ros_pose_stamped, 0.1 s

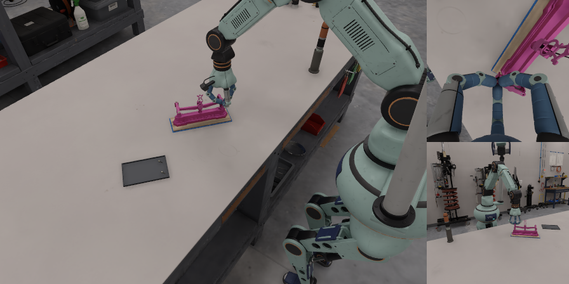R 504 37 83, -8 4 -100, 80 -60 -9, 5, tips 0 -11 131, 10 5 131, -9 4 131. Base. Camera -11 782 836, 41 -55 -73, -80 -60 -1
pose: {position: {x: 0.5041, y: 0.0371, z: 0.0834}, orientation: {x: -0.893, y: -0.447, z: 0.028, w: 0.037}}
gripper: {position: 0.0053}
thumb: {thumb_x: 0.0000, thumb_y: -0.0112, thumb_z: 0.1309}
index: {index_x: 0.0097, index_y: 0.0046, index_z: 0.1309}
middle: {middle_x: -0.0088, middle_y: 0.0043, middle_z: 0.1310}
base: {forward: 0.0000, left: 0.0000, turn_left: 0.000}

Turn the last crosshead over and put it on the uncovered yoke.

pose: {position: {x: 0.5042, y: 0.0372, z: 0.0833}, orientation: {x: -0.893, y: -0.447, z: 0.028, w: 0.037}}
gripper: {position: 0.0022}
thumb: {thumb_x: 0.0000, thumb_y: -0.0111, thumb_z: 0.1304}
index: {index_x: 0.0069, index_y: 0.0047, index_z: 0.1294}
middle: {middle_x: -0.0067, middle_y: 0.0045, middle_z: 0.1297}
base: {forward: 0.0000, left: 0.0001, turn_left: 0.000}
